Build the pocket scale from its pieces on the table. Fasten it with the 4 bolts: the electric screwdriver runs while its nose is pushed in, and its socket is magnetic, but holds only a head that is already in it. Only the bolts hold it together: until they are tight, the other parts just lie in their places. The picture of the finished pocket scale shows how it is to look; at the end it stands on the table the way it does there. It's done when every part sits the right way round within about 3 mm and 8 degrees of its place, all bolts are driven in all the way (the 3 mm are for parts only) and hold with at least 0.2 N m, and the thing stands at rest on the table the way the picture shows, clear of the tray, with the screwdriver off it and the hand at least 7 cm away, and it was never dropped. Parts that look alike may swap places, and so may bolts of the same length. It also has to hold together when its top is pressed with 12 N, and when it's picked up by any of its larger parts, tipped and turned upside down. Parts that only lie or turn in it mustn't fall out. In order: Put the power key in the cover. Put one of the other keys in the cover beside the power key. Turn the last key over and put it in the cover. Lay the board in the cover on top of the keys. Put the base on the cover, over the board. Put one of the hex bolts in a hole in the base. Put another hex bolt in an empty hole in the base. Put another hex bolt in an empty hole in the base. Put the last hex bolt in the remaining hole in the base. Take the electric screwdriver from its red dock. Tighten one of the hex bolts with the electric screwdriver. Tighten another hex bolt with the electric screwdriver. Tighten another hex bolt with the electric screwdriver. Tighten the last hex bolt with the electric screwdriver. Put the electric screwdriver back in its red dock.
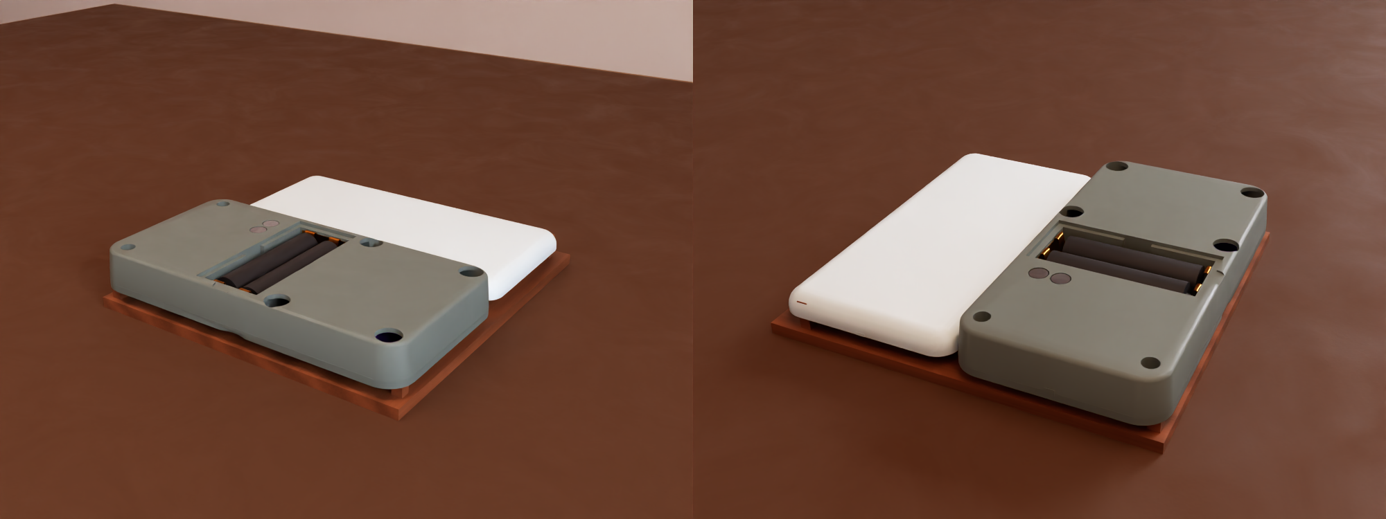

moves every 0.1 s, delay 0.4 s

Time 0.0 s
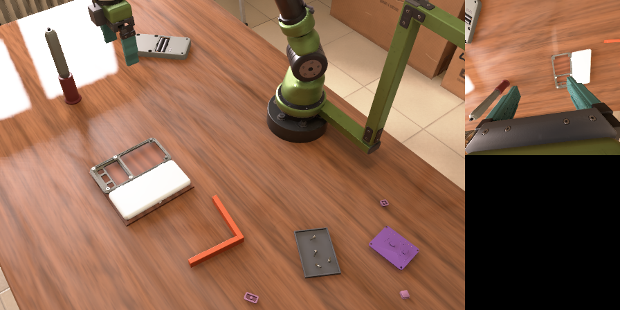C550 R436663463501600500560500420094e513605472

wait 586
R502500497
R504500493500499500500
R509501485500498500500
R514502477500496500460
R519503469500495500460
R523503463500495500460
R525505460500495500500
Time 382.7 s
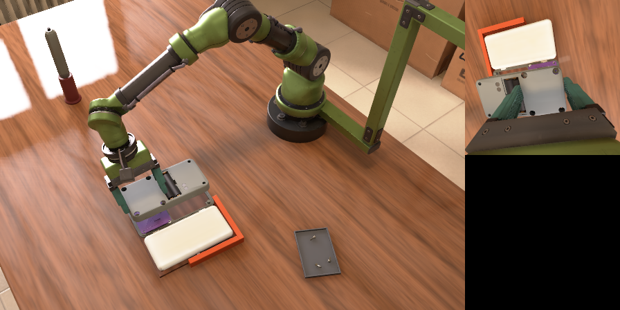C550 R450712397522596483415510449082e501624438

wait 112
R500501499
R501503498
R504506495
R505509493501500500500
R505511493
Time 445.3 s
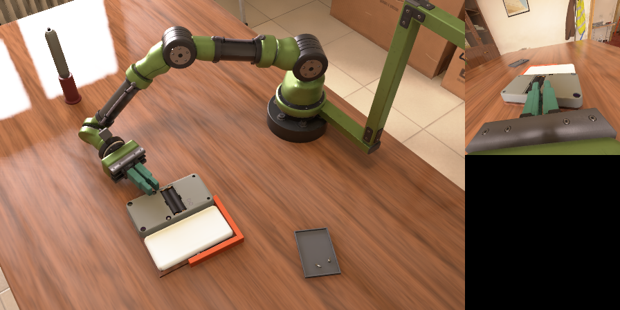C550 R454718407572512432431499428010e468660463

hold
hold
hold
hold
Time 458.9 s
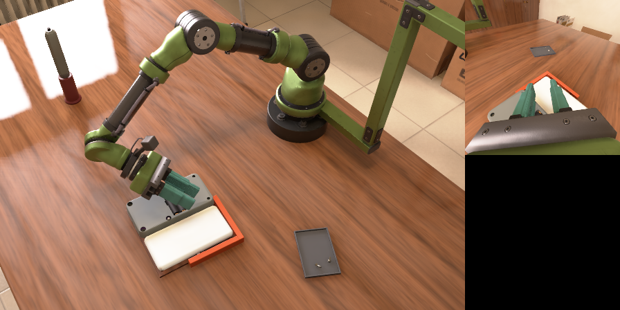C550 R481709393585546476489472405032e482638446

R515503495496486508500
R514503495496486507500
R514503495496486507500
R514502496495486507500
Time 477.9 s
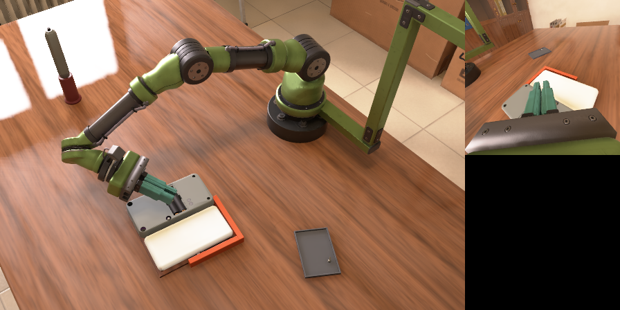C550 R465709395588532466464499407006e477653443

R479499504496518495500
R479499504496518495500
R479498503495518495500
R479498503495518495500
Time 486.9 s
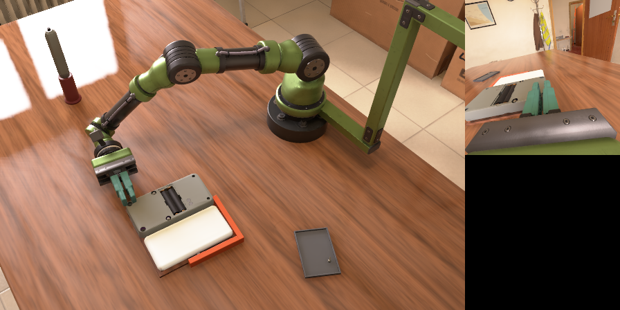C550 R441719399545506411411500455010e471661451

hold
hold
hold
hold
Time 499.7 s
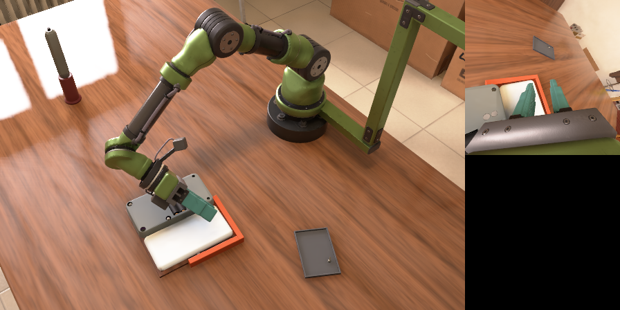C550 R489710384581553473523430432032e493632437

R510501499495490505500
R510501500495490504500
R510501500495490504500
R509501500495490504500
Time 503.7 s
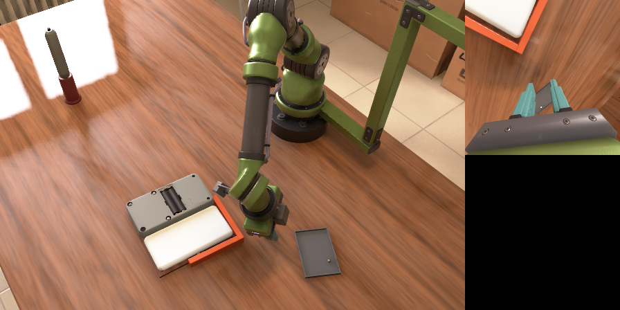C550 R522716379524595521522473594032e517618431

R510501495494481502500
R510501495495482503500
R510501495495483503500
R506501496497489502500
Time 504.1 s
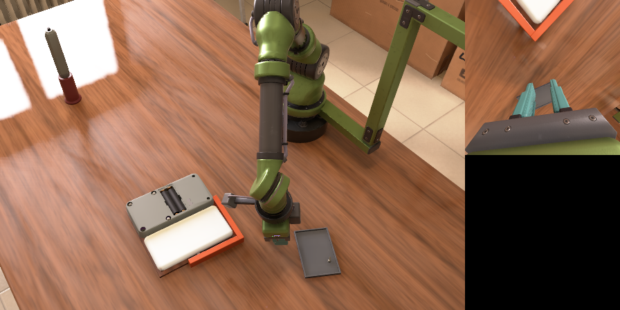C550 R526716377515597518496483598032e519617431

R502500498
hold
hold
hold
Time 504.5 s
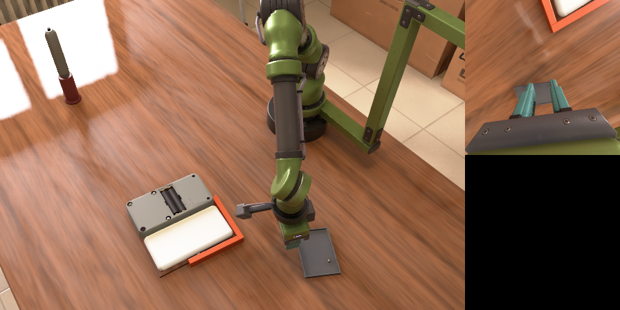C550 R530717375508599514475489596032e521617431

R503500498498494500500
R508500495496486502500
R511501493495482503500
R511502493494481502500e509497499
R511501493494481502500
R512500493495481502500
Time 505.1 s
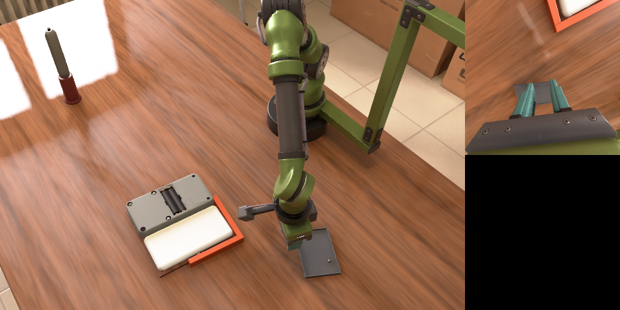C550 R531717374507599512468490594032e522616431

R514501493495481502500
R514502493495482503500
R514501493495482503500
R514501494495482503500
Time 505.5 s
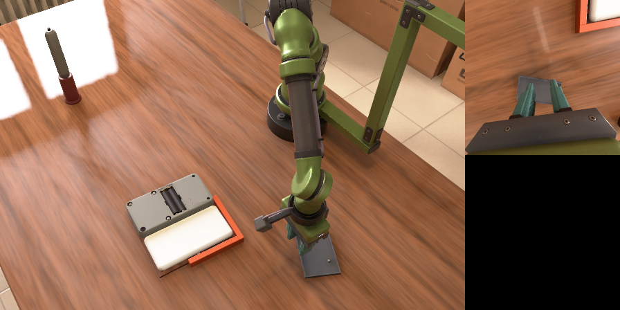C550 R536717371501600505443496582032e526615431

R514501494495482503500
R515501494495482503500
R514502494495483502500
R512504495496484501500
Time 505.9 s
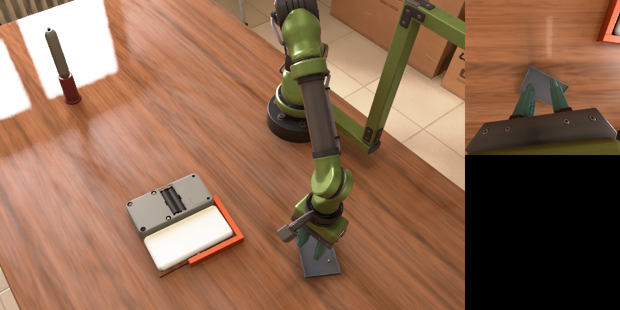C550 R541718368496600498423499564032e528615431

R510506496497488501500
R508507497497491501500
R504506498498495500500
R501505499
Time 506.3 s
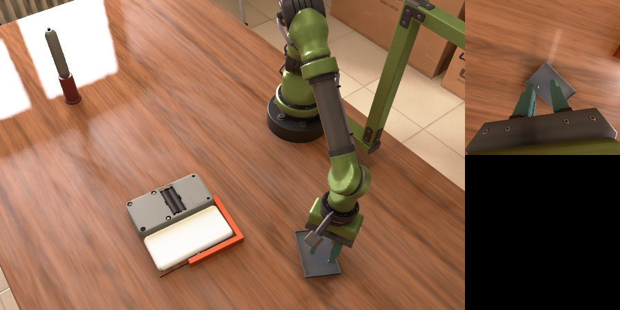C550 R547719365494599489409499542032e530615430

R500503500500500500500
R500502500
hold
hold
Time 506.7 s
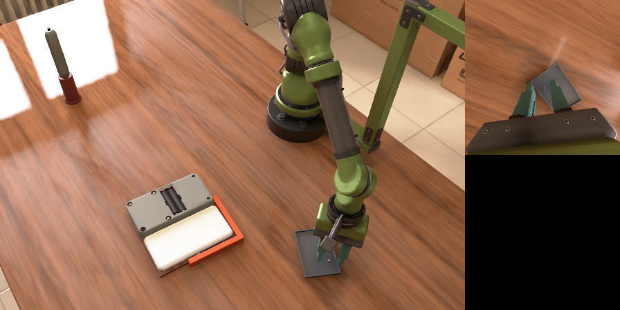C550 R550721364495599485405500531032e530616429

hold
hold
hold
hold
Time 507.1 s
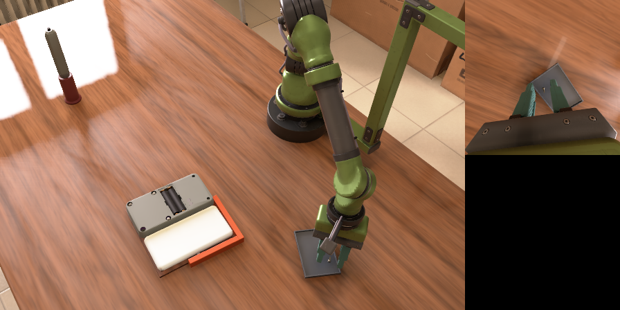C550 R550722364495599485405500531032e530616428

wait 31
R500501500
R500503500
R501506501500500500479
R501510501
R501512500500499500500
R500512499
R500509500
R501506500
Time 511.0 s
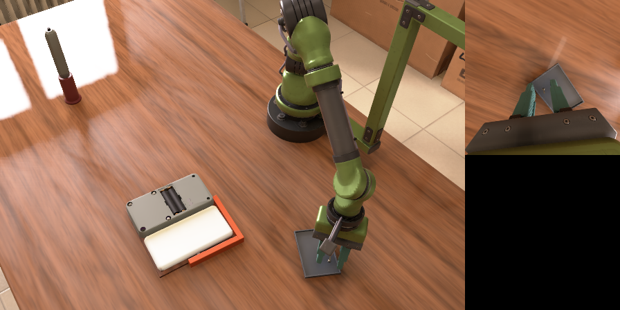C550 R550724365495599485405500531032e530617427

R501503500
R500502500
hold
hold
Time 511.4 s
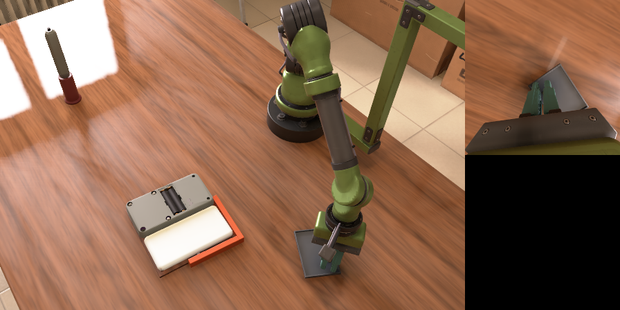C550 R550728364495599485405500530011e530619425

hold
hold
hold
hold
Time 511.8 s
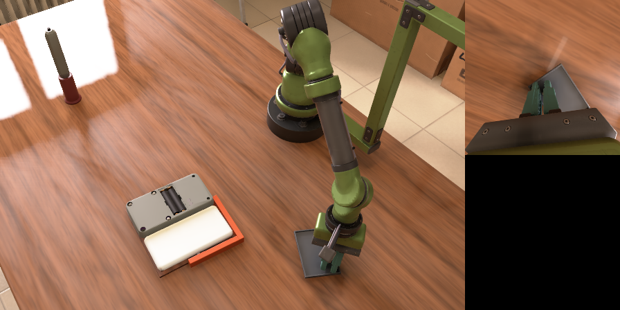C550 R550729364495599485405500530011e530619425

hold
hold
hold
hold
hold
R500500500500500500489
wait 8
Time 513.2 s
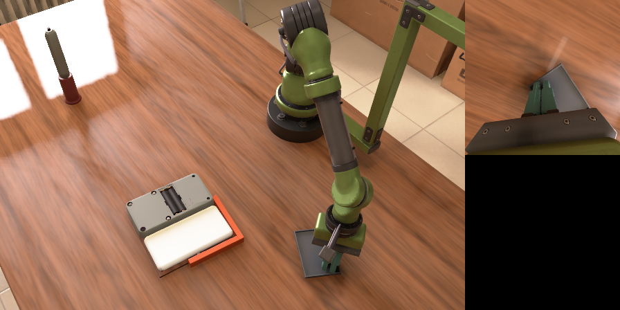C550 R550729364495599485405500530006e530619425

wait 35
R500499500
R500495500
R500490500
R498484501500501501500
R493480502501503502500
R484479503501505504500
R475481503501508506500
R467487503501511509500
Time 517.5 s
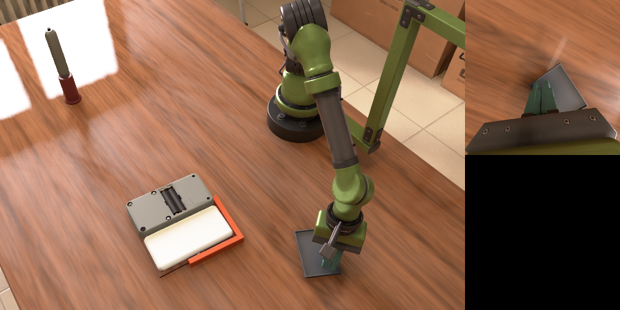C550 R550725365494599485405499531006e530617427

R462492504502512510500
R459494505501513511500
R459495506500514511500
R460496506500513512500
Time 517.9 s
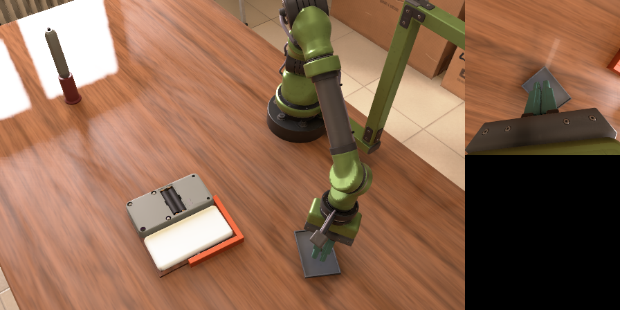C550 R540717366484598488409491541006e531613432

R460497506500512512500
R462497507499512511500
R464496508498512511500
R465496508497512511500
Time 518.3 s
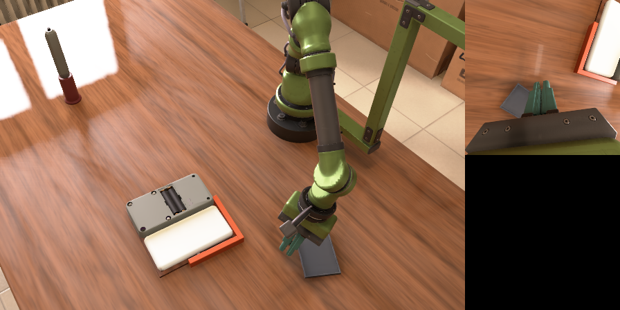C550 R523715368467594493422477558006e532613432

R466496507497511511500
R467497507497510511500
R467497507497510511500
R468497507496509511500
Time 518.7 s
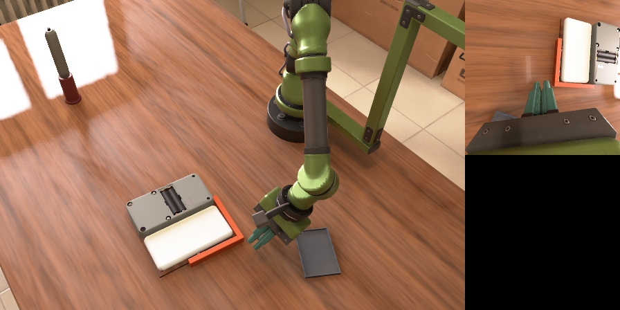C550 R507714371451587498438467571006e533613432

R470496506495509511500
R471497507495509511500
R470497507495508511500
R471497507494508511500
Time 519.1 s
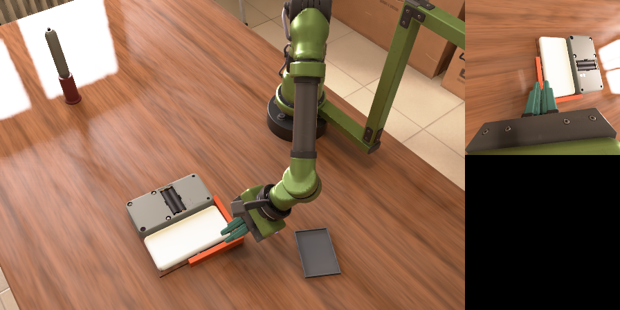C550 R493712374438579502455462581006e533614430

R472498506494508511500
R473497506494507511500
R473497506493507511500
R473497506492506511500
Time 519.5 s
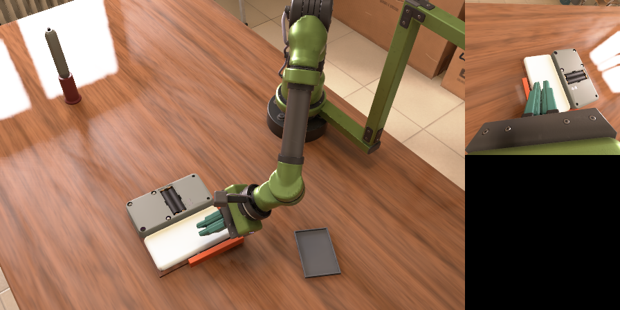C550 R480711377427568504472464589006e533616428

R473497506492506512500
R473497506491506512500
R473497506490505513500
R474497506490505513500
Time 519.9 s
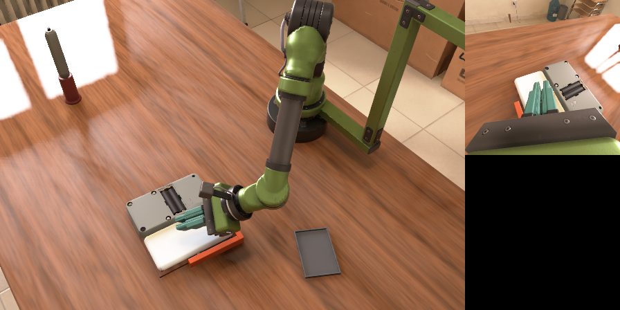C550 R468710379417556506487470594006e533619424

R475498506489504512500
R477499506489504512500
R481502506491503510500
R486507503493502508500
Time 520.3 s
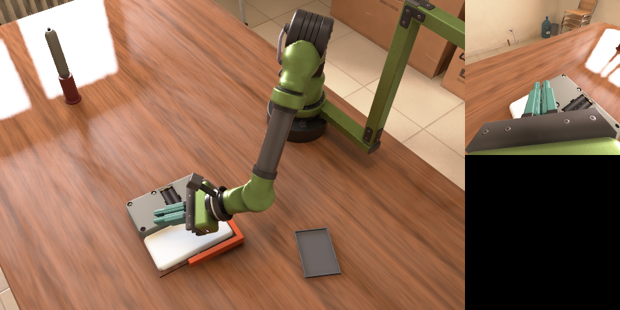C550 R457708382409541506499482598006e532623420

R490511502495501506500
R495513501497501503500
R498513500
R499510500
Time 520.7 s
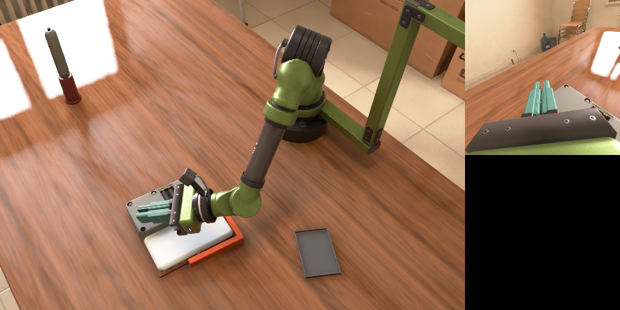C550 R448709384404528506505497600006e531629415

R500506500
R501503500
hold
R500500500
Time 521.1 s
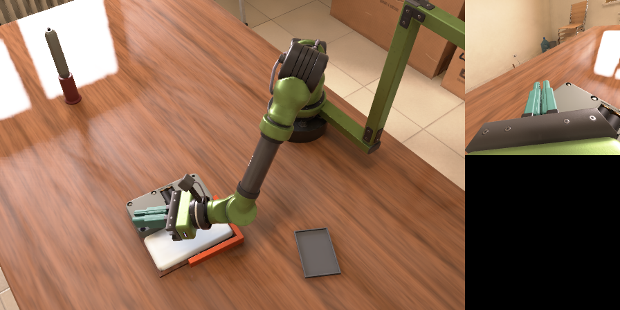C550 R447715384403525506506499600006e530634412

hold
hold
hold
hold
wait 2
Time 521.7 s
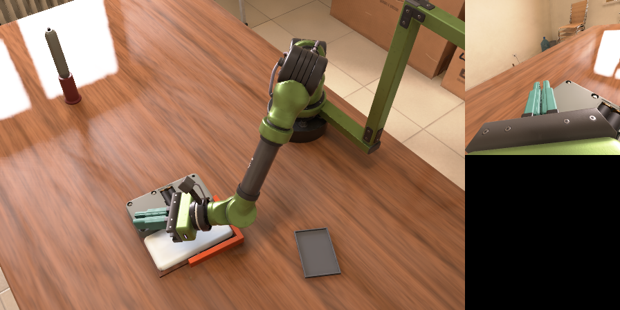C550 R447715384403525506506499600006e530635412

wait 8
R500501500
R501502499
R501504498
R501505498
R501506498
R501506498
R501505499
R501503500
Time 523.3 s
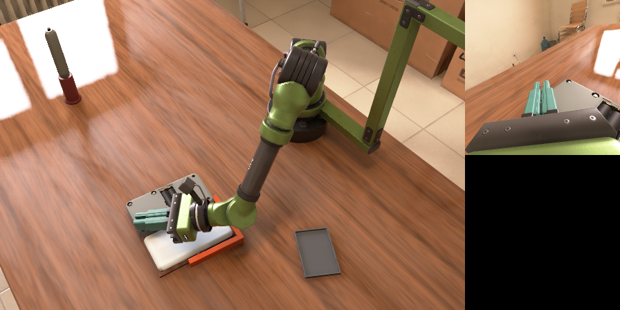C550 R447716383403525506506499600006e530636411

R500502500
R500502499
R500502499
hold
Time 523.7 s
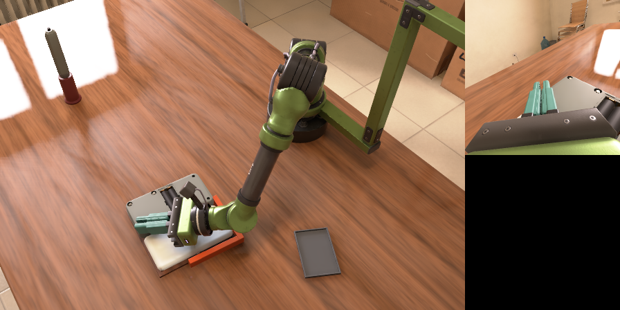C550 R447718383403525506506499600006e530637410

R499503499
hold
hold
hold
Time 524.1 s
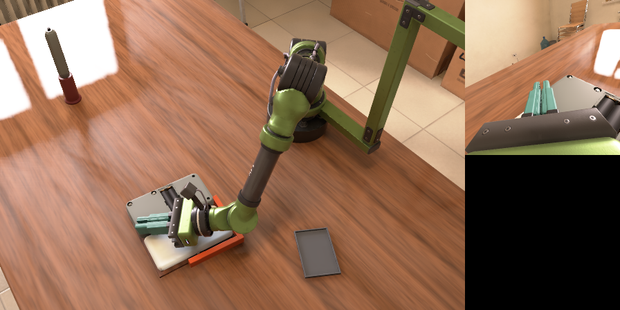C550 R448719383403525507507499600006e530638410

hold
hold
hold
hold
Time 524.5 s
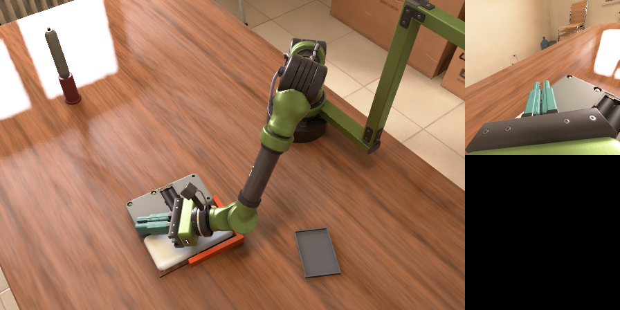C550 R448719383403525507507499600006e530638410

hold
hold
hold
hold
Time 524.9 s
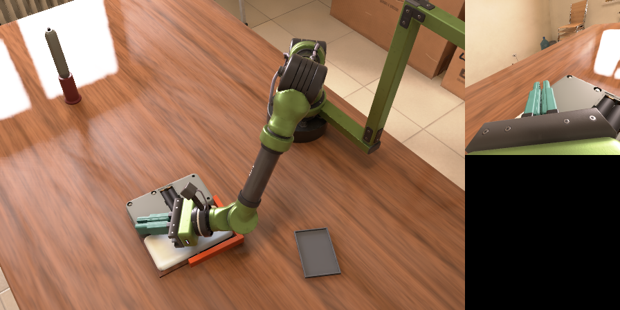C550 R448719383403525507507499600006e530638410

R500502499
R500501499
R500500499
R500499500
